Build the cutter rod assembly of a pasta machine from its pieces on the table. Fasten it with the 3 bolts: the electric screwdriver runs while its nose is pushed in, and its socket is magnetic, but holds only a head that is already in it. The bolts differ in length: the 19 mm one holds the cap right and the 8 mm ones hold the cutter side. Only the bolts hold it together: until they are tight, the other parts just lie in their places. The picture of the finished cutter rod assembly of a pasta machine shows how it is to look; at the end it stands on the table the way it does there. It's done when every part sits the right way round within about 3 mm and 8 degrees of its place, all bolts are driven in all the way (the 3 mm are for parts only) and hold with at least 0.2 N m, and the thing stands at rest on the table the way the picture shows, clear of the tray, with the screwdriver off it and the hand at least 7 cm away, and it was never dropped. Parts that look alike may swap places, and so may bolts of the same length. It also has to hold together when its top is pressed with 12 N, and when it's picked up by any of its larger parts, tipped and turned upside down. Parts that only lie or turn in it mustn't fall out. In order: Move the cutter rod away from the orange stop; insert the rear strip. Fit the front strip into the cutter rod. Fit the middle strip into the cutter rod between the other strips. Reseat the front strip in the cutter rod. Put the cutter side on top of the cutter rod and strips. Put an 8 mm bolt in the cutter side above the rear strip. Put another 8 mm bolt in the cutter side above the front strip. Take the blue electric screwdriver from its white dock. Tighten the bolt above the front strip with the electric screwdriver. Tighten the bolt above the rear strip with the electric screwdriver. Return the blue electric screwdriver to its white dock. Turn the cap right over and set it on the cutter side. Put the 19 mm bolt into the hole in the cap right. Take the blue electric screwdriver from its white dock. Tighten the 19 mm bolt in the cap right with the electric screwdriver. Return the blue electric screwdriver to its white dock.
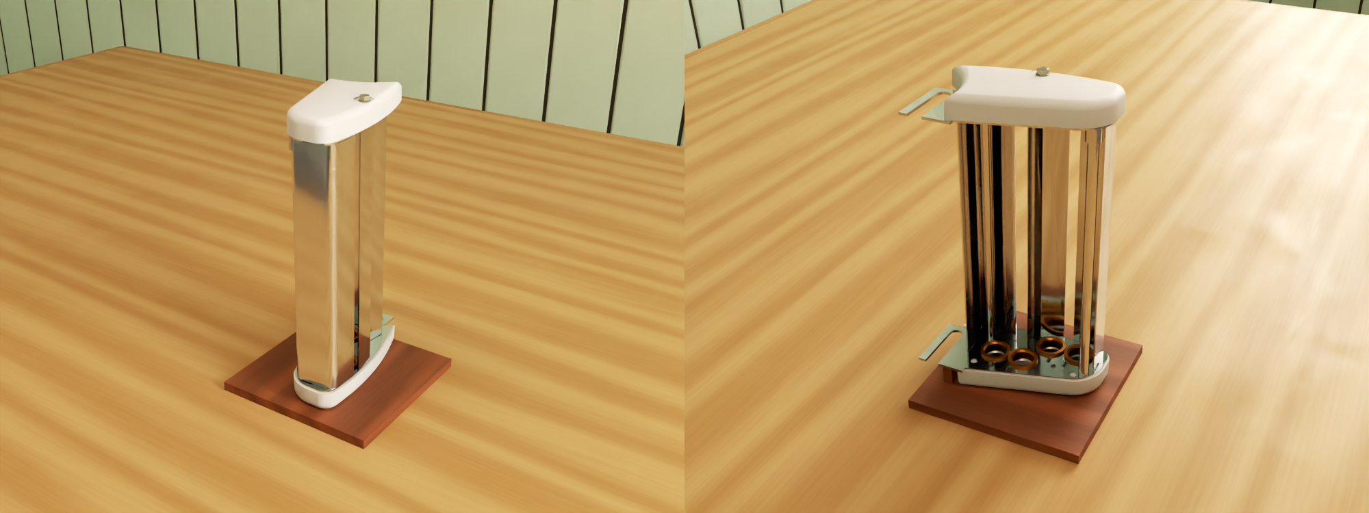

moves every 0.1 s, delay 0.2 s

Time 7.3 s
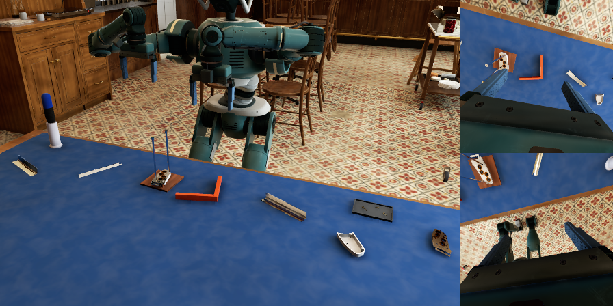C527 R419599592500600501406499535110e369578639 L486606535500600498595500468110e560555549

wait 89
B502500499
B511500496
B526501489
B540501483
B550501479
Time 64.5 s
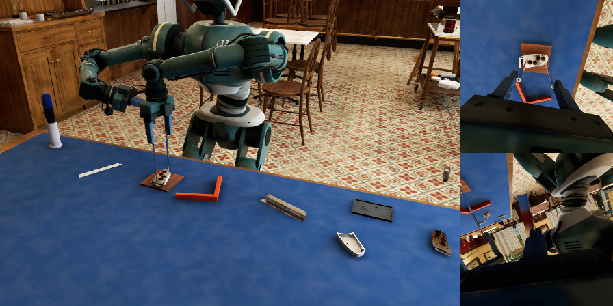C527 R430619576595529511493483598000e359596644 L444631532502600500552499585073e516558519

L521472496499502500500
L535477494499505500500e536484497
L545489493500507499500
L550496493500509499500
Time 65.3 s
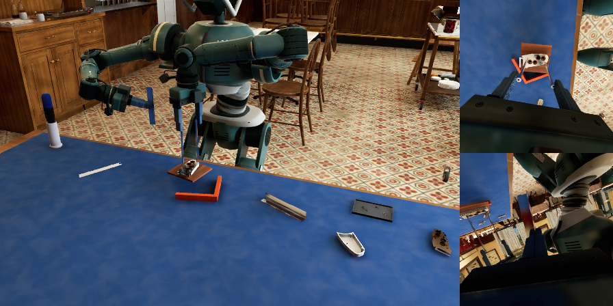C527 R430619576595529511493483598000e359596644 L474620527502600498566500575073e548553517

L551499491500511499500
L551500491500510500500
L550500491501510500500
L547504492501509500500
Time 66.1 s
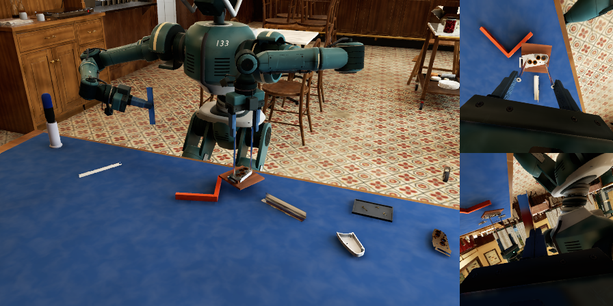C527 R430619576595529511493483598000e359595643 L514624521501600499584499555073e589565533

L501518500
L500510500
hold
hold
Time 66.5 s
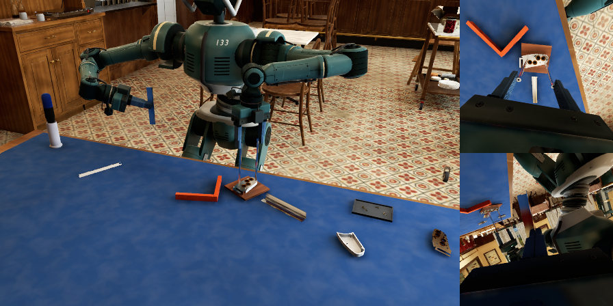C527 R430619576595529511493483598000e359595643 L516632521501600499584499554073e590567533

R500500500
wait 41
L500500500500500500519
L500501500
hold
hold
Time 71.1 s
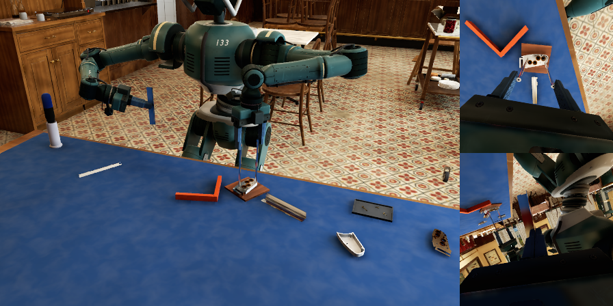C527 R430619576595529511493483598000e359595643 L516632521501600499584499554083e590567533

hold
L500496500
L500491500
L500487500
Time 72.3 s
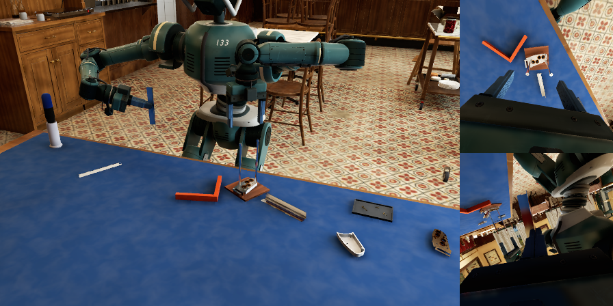C527 R430619576595529511493483598000e359595643 L510613524501600499597499526079e584559530

L481489510502529501460
L482490509502529501460
L482490509502529502468e483492494
L482489510502530502500
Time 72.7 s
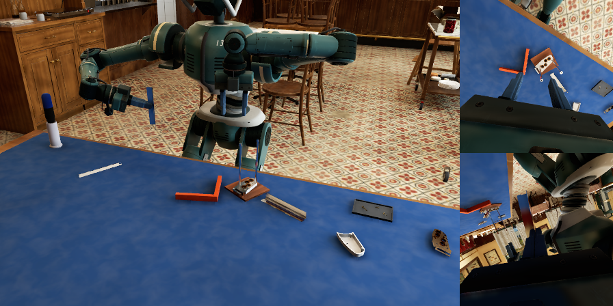C527 R430619576595529511493483598000e359595643 L501607529500600501597500476039e576556526

L482489509502530502500
L482490509502529502500
L483491509502529503500
L483490510503529503500e484496495
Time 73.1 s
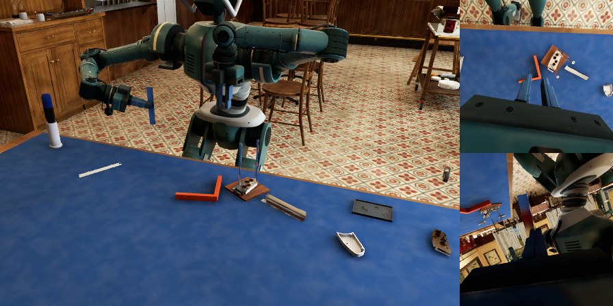C527 R430619576595529511493483598000e359595643 L494603532498600504581504441020e569553523

L482489510503530503500
L481489510503529503500
L481489510503528504500
L482489509503525504500
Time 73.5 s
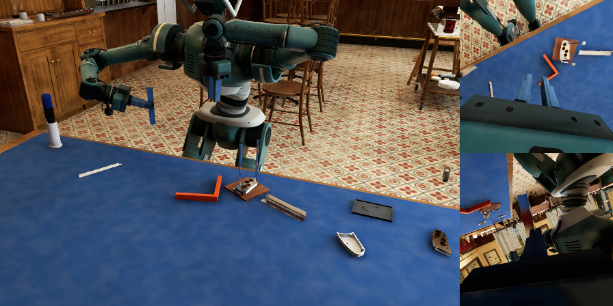C527 R430619576595529511493483598000e359595643 L486598537497600509548510413020e561552521

L483490509502522503500e481496497
L484491509502518503500
L485491508502514502500
L490494505501509501500
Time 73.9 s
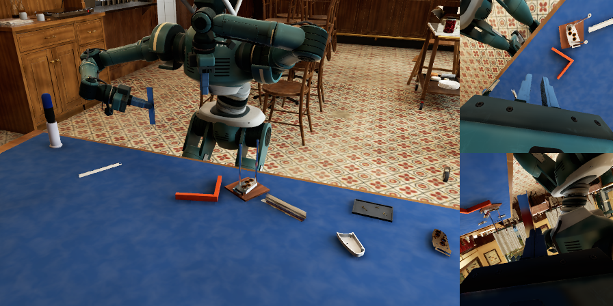C527 R430619576595529511493483598000e359595643 L479594540495599514516515402020e553551519

L496498502
hold
L500500500
hold
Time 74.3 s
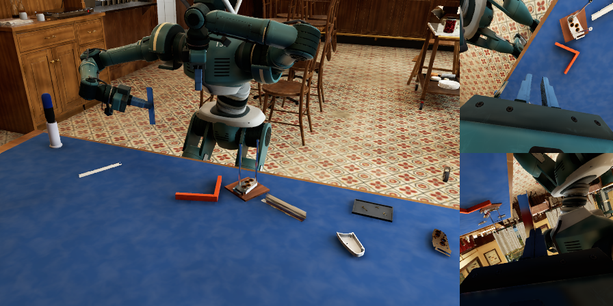C527 R430619576595529511493483598000e359595643 L476592542496599515507516402020e550551519

hold
B499501500
B498505500
B497510500
B495516500
B493521500
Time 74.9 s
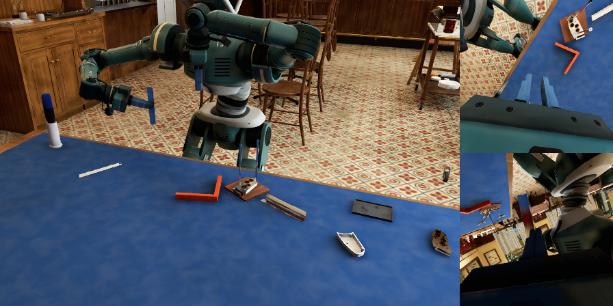C527 R431619576595529511493483598000e361595643 L477592542496599515508516402020e552551518

B491526500
B490529500
B489532500
B489534500
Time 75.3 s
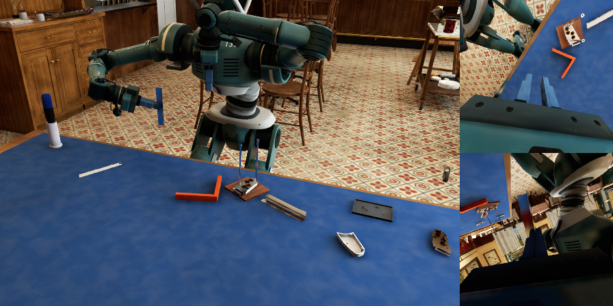C527 R441619575595529511493483598000e372595642 L488592540496599515508516402020e563551517

B488536500
B488537501
B488537501
B488535500
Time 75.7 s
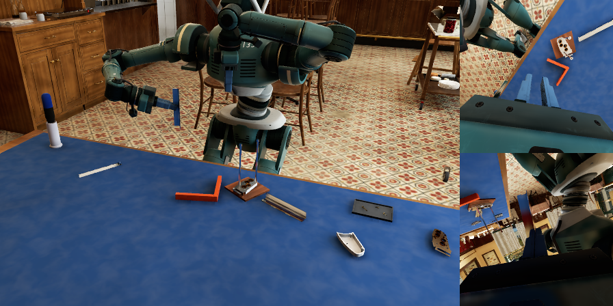C527 R457619573595529511493483598000e388595640 L504592539496599515508516402020e579551515

B489533500
B490530500
B491527500
B492523500
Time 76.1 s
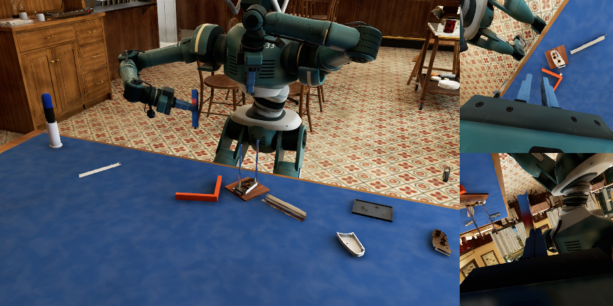C527 R473619572595529512493483598000e404595638 L520592537496599515508516402020e594551514

B494518500
B496513500
B498508500
hold
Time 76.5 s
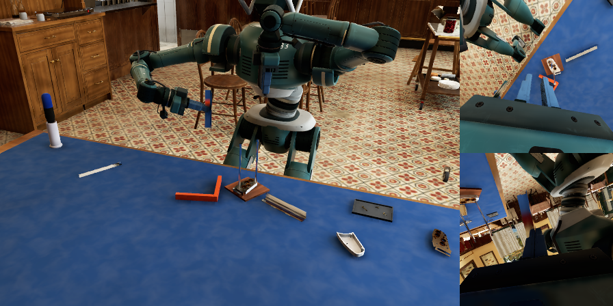C527 R483619570595529512493483598000e412595637 L530592536496599515508516402020e603551513

hold
hold
hold
hold
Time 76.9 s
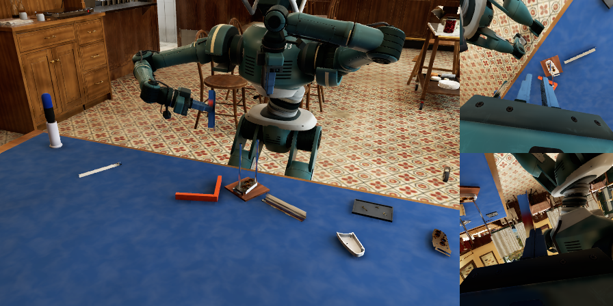C527 R484619570595529512493483598000e413595637 L530592536496599515508516402020e604551513

hold
hold
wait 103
R508503496 L497504509
R520509491 L491509522
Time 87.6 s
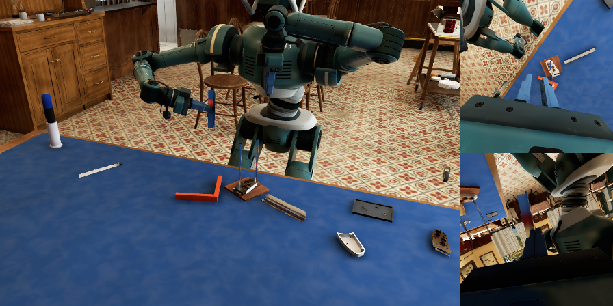C527 R484619570595529512493483598000e413595637 L531592536496599515508516402020e604551513

R531514486501500500500 L489518526
R537516483 L492526521
R541517480501500501500 L496529514
R541517480 L498525507501500501500e498508497
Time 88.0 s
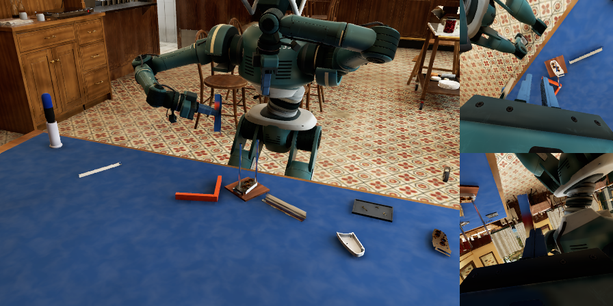C527 R494623566595529512493482598000e415602628 L527598544496599515508515401020e598552512

R541516480 L499517503
R540516481 L500507501
R537515483499501500500e514514470
R532513485
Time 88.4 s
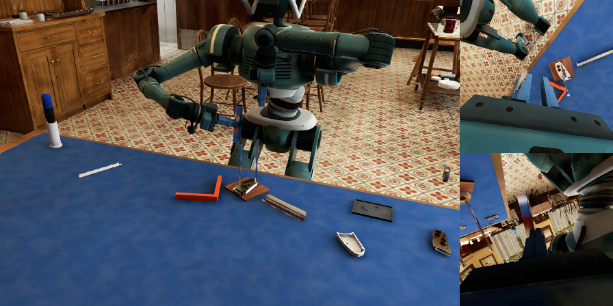C527 R511630557595529512493481598000e421611613 L526607547495599516508516402020e597555511

R525510487
R519508490499500499500
R512505494
R505502498
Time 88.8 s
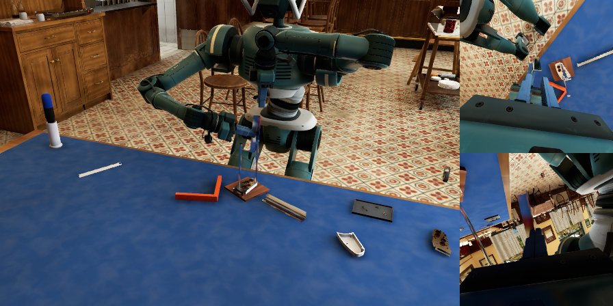C527 R524636552595529512493482598000e426615604 L526607547495599516508516402020e597555511

hold
hold
hold
hold
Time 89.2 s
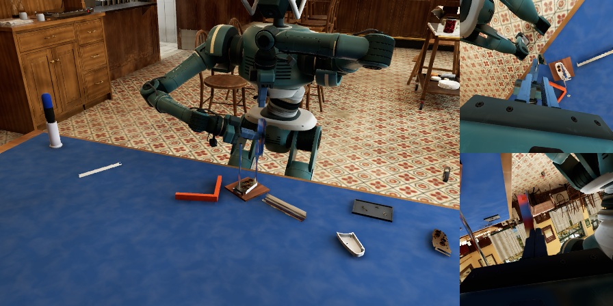C527 R527636551595529512493483598000e427616603 L526607547495599516508516402020e597555511

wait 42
L500506501
L501515503
L501522505
L500524505
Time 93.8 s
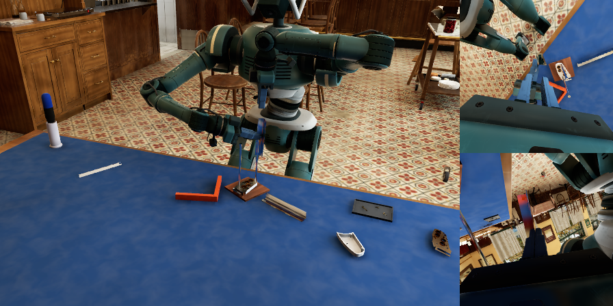C527 R527636551595529512493483598000e427616603 L526611548495599516508516402020e597556510

L499524505
L500523505e496507498
L500521504
L499519503500500500480
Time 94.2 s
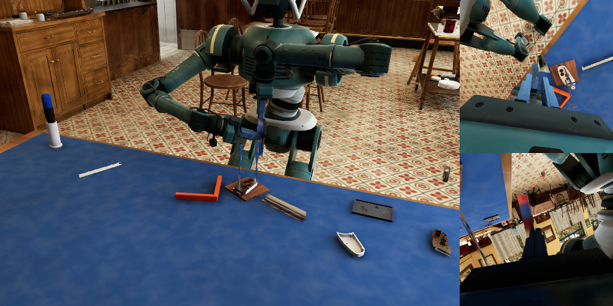C527 R527636551595529512493483598000e427616603 L526620549495599516508516402020e595561509

L499513502
L500505501
R500500500
hold
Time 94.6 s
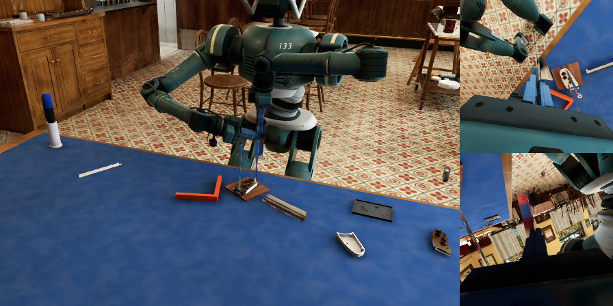C527 R527636551595529512493483598000e427616603 L526626550495599516508516402000e594563508

hold
hold
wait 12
R500500499500500500514
hold
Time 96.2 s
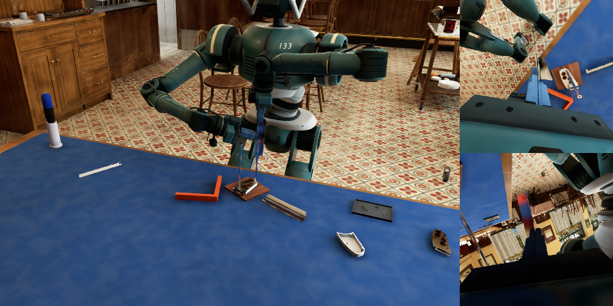C527 R527636551595529512493483598000e427616603 L526626550495599516508516402000e594563508

hold
R500500501
R499500501
R489497499
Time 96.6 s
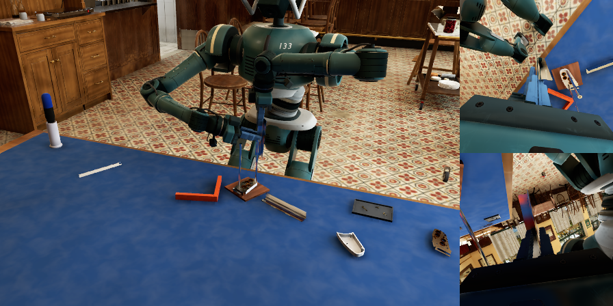C527 R527636550595529512493483598014e427616603 L526626550495599516508516402000e594563508

R476492497
R465491495500502502500
R460492493500505504500 L499500500499499500500
R457501487498510509500 L496499493498494499500
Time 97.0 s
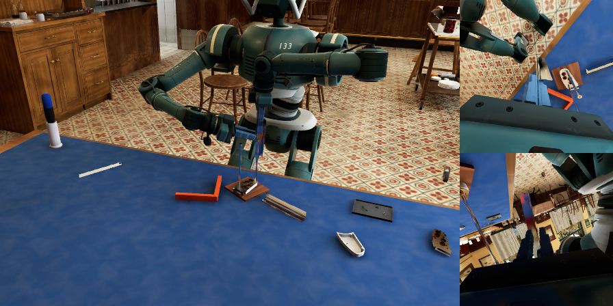C527 R515634549595531510496483598014e424613607 L526626550495599516508516402000e594563508

R458512481496515514495 L492497485496487498500
R466523476495518516500 L490496480495481497500
R477533474494518515496 L490497480494478497500
R493537475494515512500e501499497 L491498480493477497500
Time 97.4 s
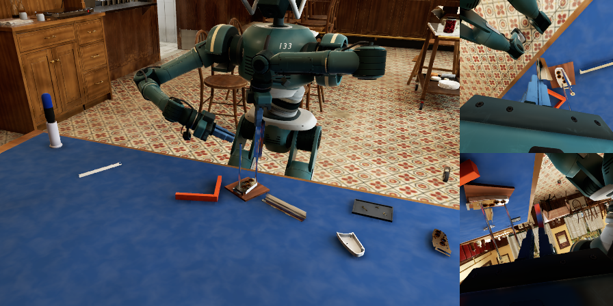C527 R500638542588546490517489598008e418606615 L523625545496599510525511404000e592561509

R507537478495511509497 L492498480493477497500
R517531484497506506500 L492500480495481498500
R520526489 L492503479496486498500e493495502
R518519493 L493505481497492499500
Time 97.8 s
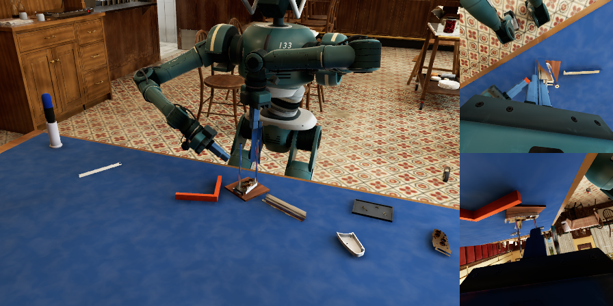C527 R501653533578556472534500594000e420608611 L519624537499600500555501416000e589557510

R514515495500501500500 L494505485
R509509497 L496503491
R504503499 L498501496500500500500
hold
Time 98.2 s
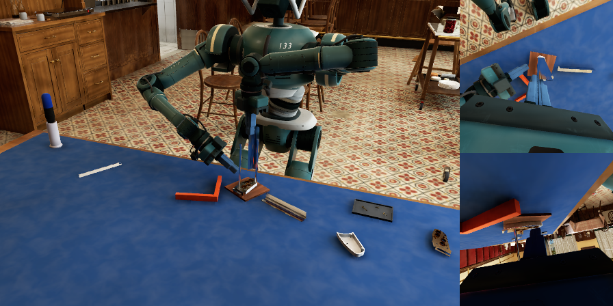C527 R508659530577557472534500594000e424612607 L517626530500600498561498421000e587558510

hold
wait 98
R501501499 L501502500
R503505498 L502510498502500502500
R506509498 L503516496503500503500
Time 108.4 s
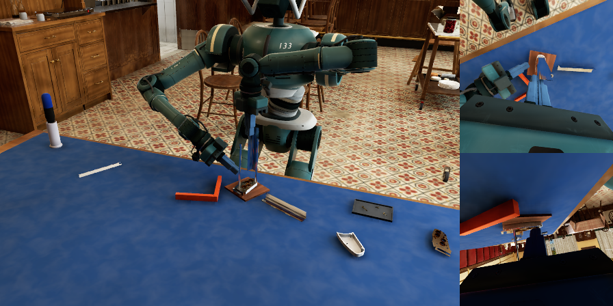C527 R508660530577557472535500594000e424612606 L517626530500600498561498421000e587558510

R507511498 L503516496502500503500
R507510498500501500500 L502512498501501503500
R505508498
R504506499
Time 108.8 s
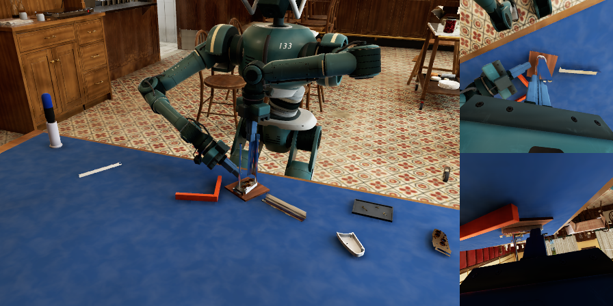C527 R510663529577557471535500594000e426614605 L518632528496600500561503421000e591562508

R502503499
hold
L500500500
hold
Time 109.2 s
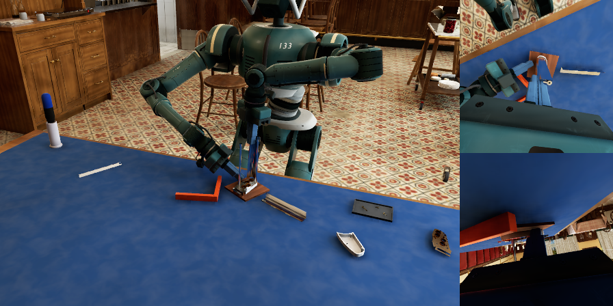C527 R511665529577557471535500594000e427615604 L518633528495600501560504420000e591563508

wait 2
R500501500
R500503500
R500505500
R500505500
R500506501
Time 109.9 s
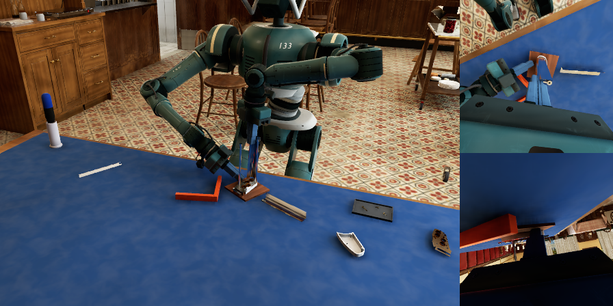C527 R511666529577556471535500594000e427616604 L518633528495600501560504420000e591563508

R499506501
hold
hold
hold
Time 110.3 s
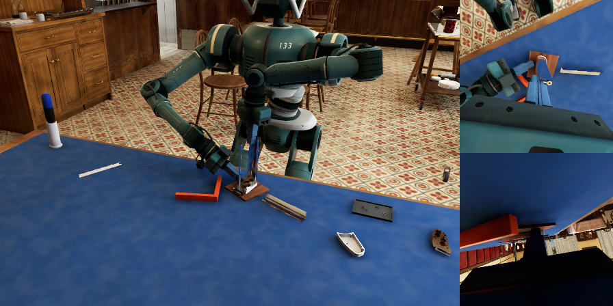C527 R511666528578556470535500594000e427616604 L518633529495600501560504420000e591563508

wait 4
Re503508504
hold
R500506502
hold
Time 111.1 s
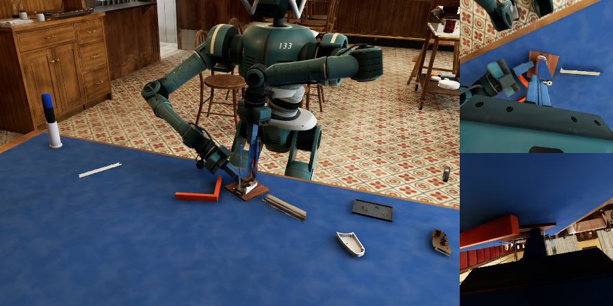C527 R511666528578556470535501593000e428618605 L518633529495600501560504420000e591563508

L500501500
hold
L500502500
hold
L500502500
hold
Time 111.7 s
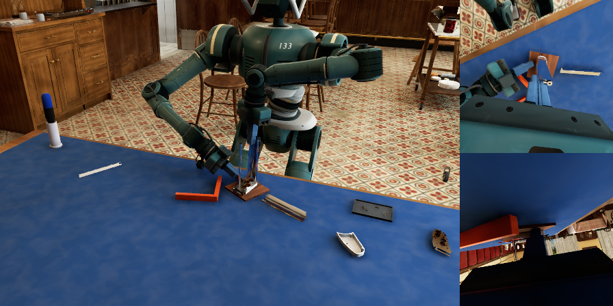C527 R511666528578556470535501593000e428618605 L518634529495600501560504420000e591563508

L500502499
hold
R500506501501500501500
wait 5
Le503523496
hold
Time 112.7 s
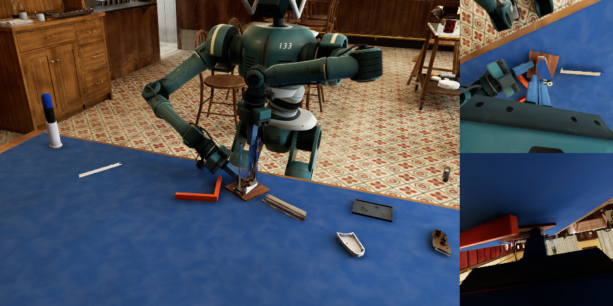C527 R511666528578556470536501593000e428618605 L518634529495600501560504420000e591563508

hold
hold
hold
hold
